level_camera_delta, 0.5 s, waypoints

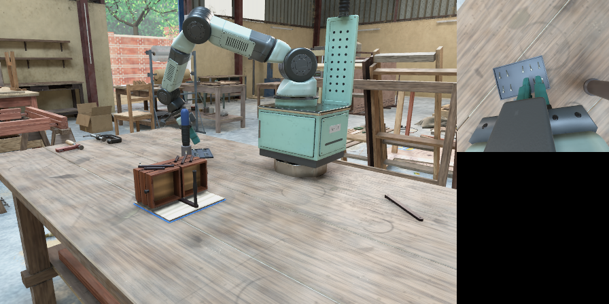R -141 317 1388, 47 88 4, 10 -1 -99, 12. Camera 389, 0 26 97, 100 1 0

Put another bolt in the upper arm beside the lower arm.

R500525501500501500500
